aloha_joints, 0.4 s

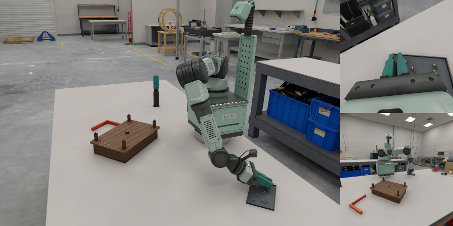R joints -45 78 25 99 67 40 15, 11 457 25, -79 40 -47, 45 89 0, 11. Camera 673 1123 659, -33 -87 -37, -94 35 1
[-0.782, 1.361, 0.429, 1.727, 1.167, 0.704, 0.257, 0.12]

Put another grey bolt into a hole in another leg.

[-0.784, 1.375, 0.427, 1.715, 1.165, 0.704, 0.254, 0.12]
